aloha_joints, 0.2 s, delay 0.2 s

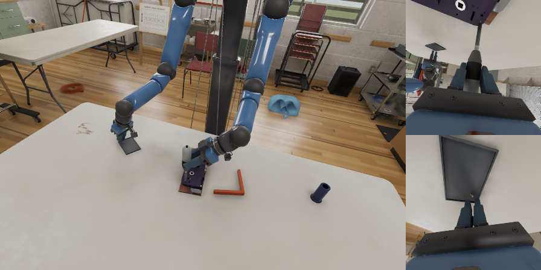R joints 10 22 63 -20 -86 93, 541 -374 33, -7 -33 -94, 98 -21 0, 9. L joints -1 31 59 50 -74 -77, 672 41 159, 26 -74 -62, 94 34 0, 34. Torso joints 727. Base. Camera 1161 206 724, -75 -18 -64, -30 95 8
[-0.018, 0.533, 1.033, 0.872, -1.289, -1.343, 0.36, 0.175, 0.386, 1.094, -0.349, -1.496, 1.631, 0.10, 0.727, 0.000, 0.000, 0.000]

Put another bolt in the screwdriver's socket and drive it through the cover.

[-0.021, 0.531, 1.036, 0.872, -1.286, -1.341, 0.26, 0.176, 0.385, 1.097, -0.349, -1.497, 1.630, 0.10, 0.727, 0.000, 0.000, 0.000]
